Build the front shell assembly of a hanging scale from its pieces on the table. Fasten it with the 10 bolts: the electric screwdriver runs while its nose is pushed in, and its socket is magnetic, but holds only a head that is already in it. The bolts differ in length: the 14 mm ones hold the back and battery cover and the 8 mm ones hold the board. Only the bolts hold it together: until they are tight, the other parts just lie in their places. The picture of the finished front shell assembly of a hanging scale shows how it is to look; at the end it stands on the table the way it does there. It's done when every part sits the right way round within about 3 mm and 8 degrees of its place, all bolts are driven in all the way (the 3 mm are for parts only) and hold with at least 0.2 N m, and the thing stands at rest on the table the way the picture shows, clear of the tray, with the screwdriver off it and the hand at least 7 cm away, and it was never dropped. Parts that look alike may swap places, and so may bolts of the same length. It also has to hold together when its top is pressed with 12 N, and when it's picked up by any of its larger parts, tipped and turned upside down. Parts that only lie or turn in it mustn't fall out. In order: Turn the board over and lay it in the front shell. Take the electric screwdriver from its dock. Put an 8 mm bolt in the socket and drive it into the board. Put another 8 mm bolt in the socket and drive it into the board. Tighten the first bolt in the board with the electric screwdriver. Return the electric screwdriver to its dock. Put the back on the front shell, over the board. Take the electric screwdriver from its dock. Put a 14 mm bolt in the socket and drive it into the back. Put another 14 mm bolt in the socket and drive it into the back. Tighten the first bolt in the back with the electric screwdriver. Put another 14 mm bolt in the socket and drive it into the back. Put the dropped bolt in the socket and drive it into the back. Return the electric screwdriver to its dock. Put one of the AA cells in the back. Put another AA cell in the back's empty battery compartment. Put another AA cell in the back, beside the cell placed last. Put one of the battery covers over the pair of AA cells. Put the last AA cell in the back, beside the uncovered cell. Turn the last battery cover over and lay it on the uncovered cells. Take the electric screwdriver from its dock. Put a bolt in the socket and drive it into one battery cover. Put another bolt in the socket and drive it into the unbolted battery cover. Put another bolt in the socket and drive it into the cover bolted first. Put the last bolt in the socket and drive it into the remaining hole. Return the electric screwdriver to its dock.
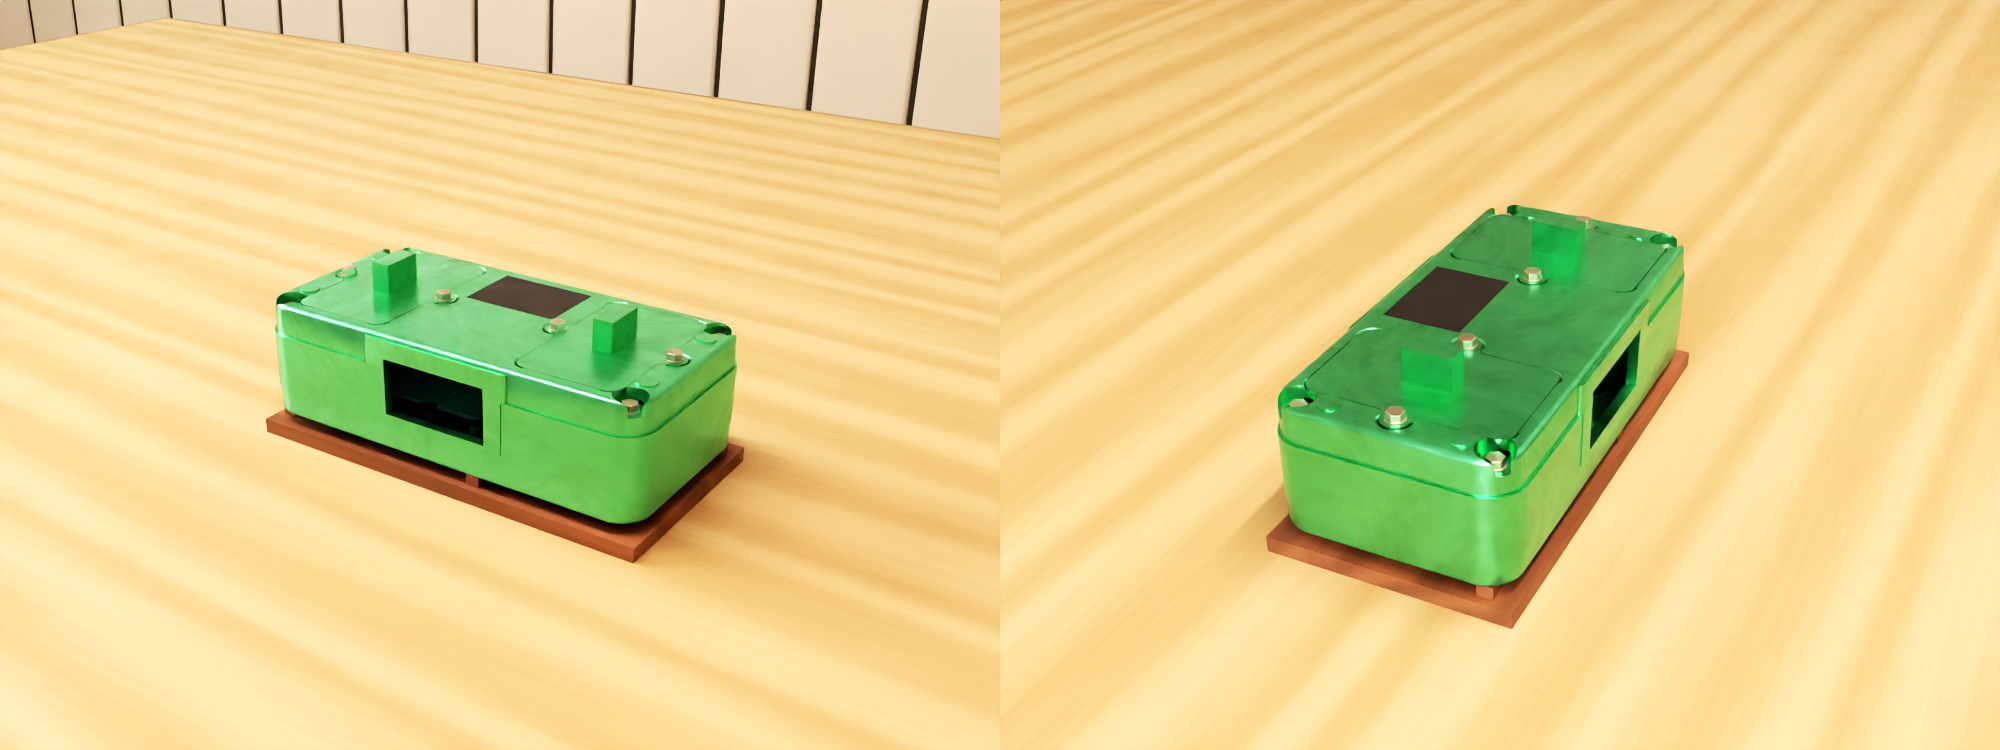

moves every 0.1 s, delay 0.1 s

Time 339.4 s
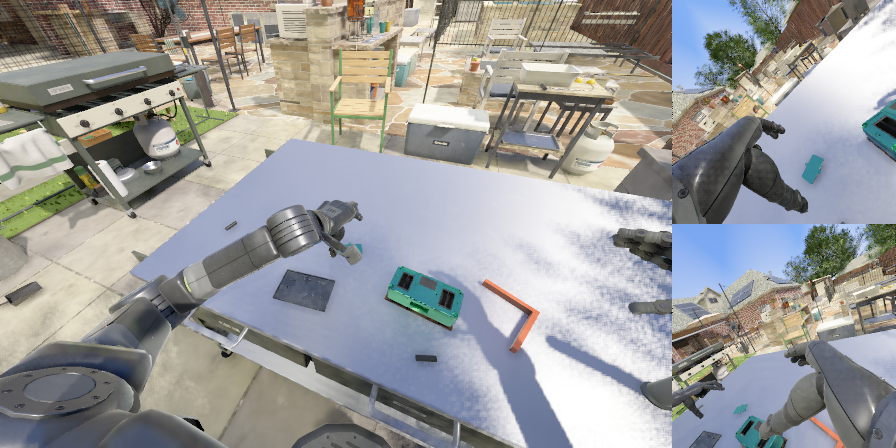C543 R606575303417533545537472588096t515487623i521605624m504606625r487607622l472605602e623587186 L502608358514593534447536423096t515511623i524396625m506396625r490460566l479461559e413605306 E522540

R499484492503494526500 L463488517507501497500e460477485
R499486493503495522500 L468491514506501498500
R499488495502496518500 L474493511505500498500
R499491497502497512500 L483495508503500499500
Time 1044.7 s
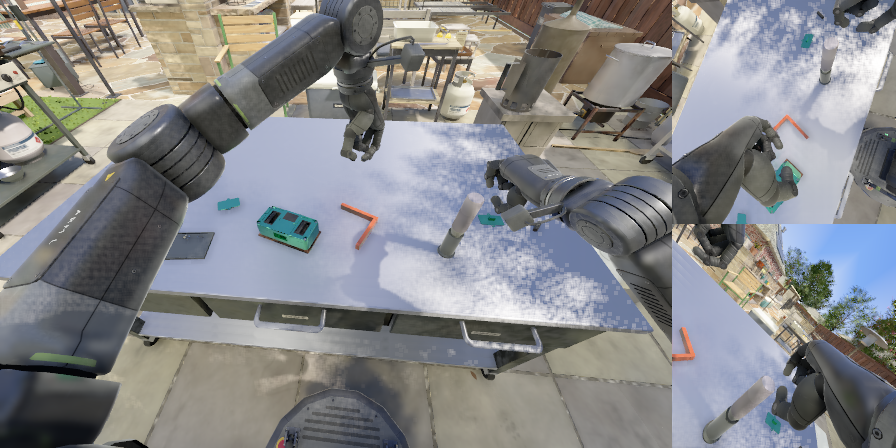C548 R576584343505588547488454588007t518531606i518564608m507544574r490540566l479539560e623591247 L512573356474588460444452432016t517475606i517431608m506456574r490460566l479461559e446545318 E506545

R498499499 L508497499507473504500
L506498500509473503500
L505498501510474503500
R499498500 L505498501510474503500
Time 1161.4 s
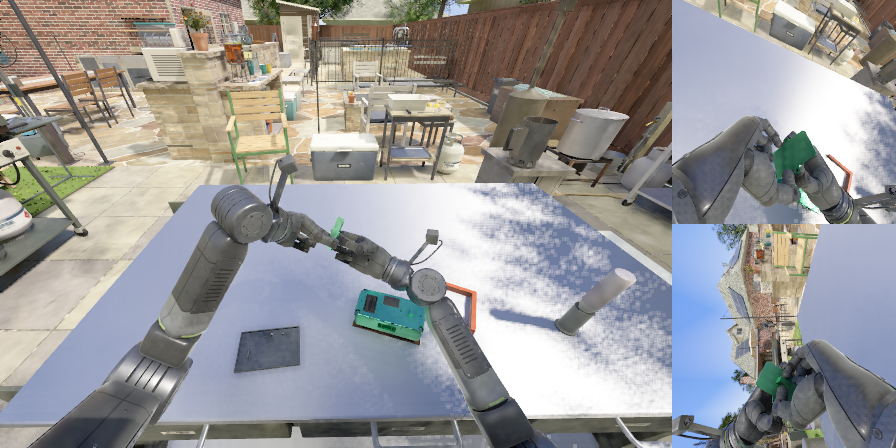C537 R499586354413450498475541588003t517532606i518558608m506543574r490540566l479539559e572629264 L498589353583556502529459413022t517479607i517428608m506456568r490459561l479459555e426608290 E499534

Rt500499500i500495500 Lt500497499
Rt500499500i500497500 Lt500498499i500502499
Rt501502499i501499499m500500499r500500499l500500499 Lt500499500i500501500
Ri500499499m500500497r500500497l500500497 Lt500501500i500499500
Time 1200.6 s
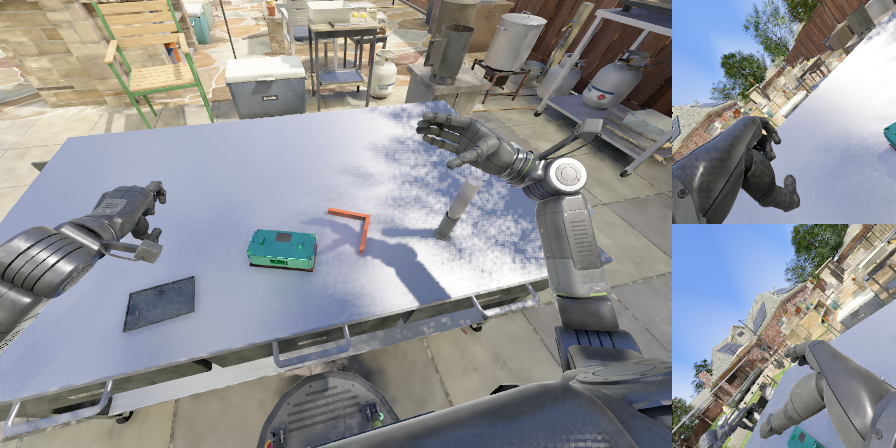C551 R548563350403493479480483597096t515488623i521606624m504606626r488607622l472602604e609610270 L410600336491588546497546411032t516486609i516421609m506456574r490460566l478461559e375590229 E487548

B501437501
B501442500
B501447500
B500453500
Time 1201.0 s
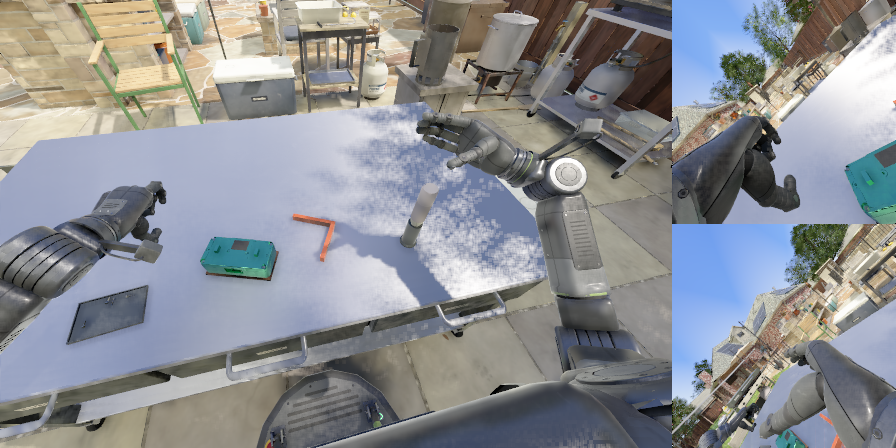C551 R548563350403493479480484597096t515488623i521606624m504606626r488607622l472602604e604610269 L410600336491588546497546411032t516486609i516421609m506456574r490460566l478461559e371590227 E487548

B500462501
B500470501
B500481500
B500490500
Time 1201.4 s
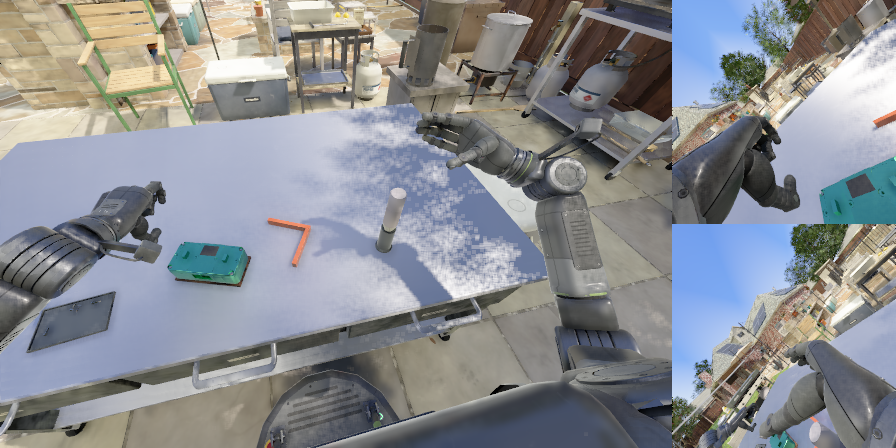C551 R548563350403492479480484597096t515488623i521606624m504606626r488607622l472602604e605610269 L409600336491588546497546411032t516486609i516421609m506456574r490460566l478461559e372590227 E487548

hold
hold
hold
hold
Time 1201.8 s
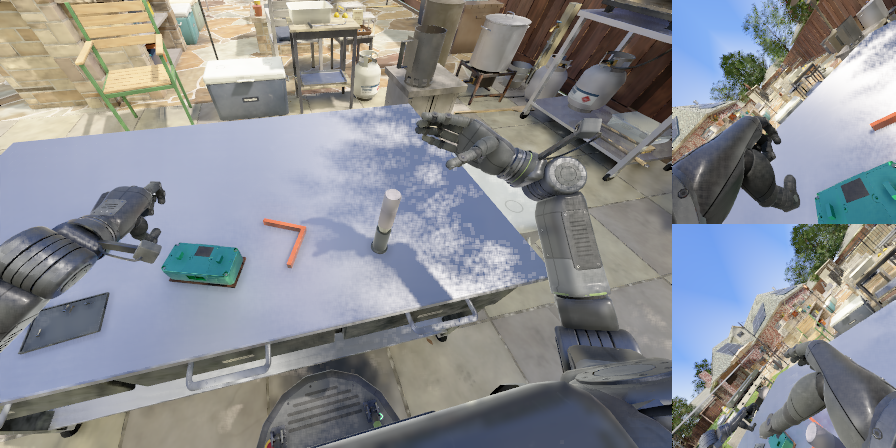C551 R548563350403493479480484597096t515488623i521606624m504606626r488607622l472602604e605610269 L409600336491588546497546411032t516486609i516421609m506456574r490460566l478461559e371590227 E487548

hold
hold
hold
hold
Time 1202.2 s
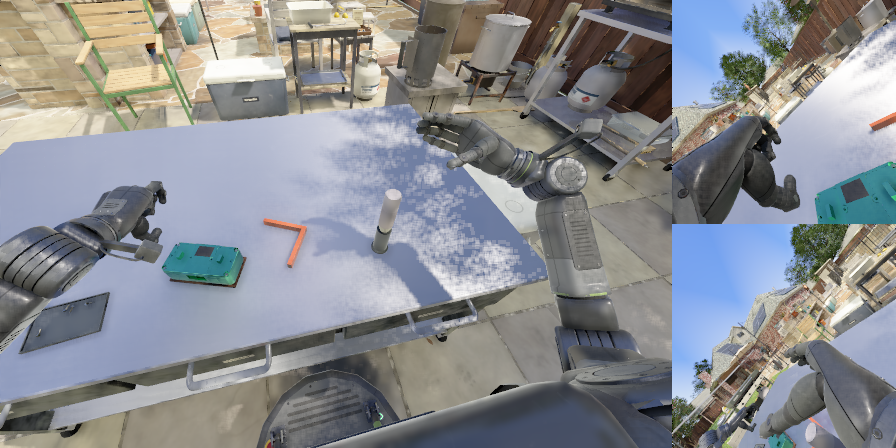C551 R549563350403493479480484597096t515488623i521606624m504606626r488607622l472602604e605610269 L410600336491588546497546411032t516486609i516421609m506456574r490460566l478461559e372590228 E487548

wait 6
R500500500
R499505500
R499512500
R498524499
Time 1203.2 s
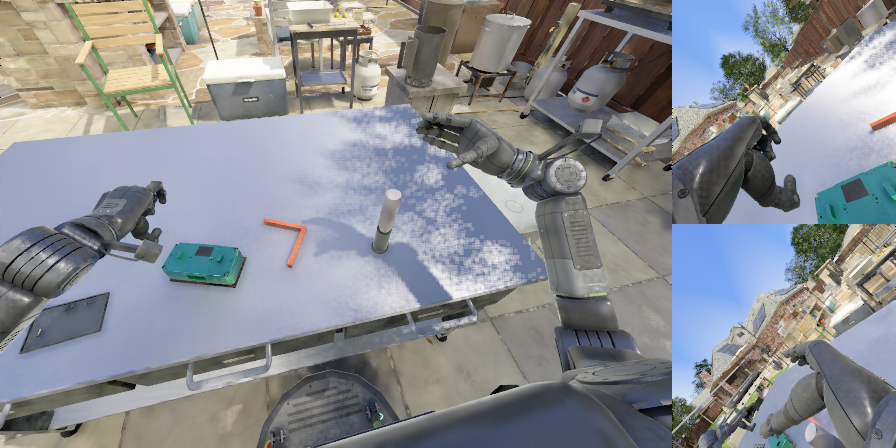C551 R549563350403493479480483597096t515488623i521606624m504606626r488607622l472602604e605610269 L410600336491588546497546411032t516486609i516421609m506456574r490460566l478461559e372590228 E487548

R497536499
R497548499
R497553499
R497552499500499500500
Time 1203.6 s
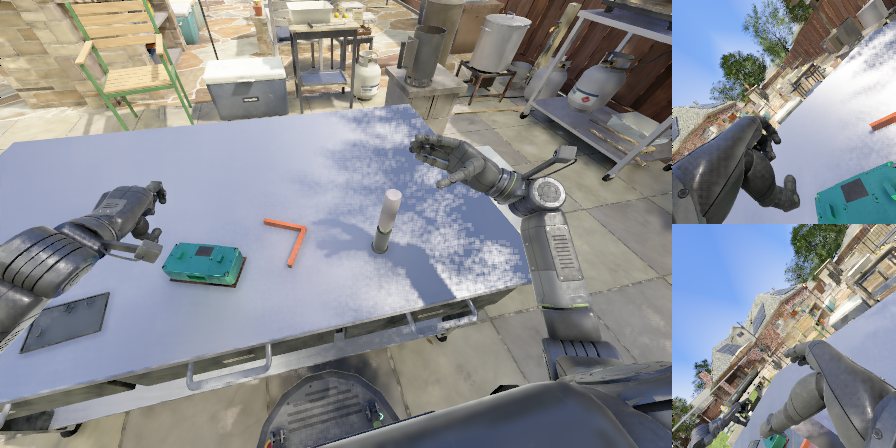C551 R548577350403493479480483597096t515488623i521606624m504606626r488607622l472602604e600616265 L410600336491588546497546411032t516486609i516421609m506456574r490460566l478461559e372590228 E487548

R497545499
R498533500
R498521500
R499509500
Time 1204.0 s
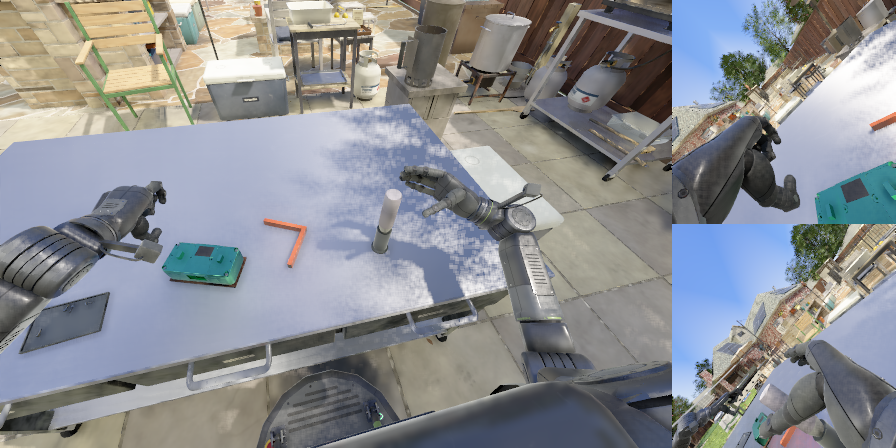C551 R547596349403492478480483596096t515488623i521606624m504606626r488607622l472602604e593621261 L410600336491588546497546411032t516486609i516421609m506456574r490460566l478461559e372590228 E487548

hold
R500500500
hold
hold
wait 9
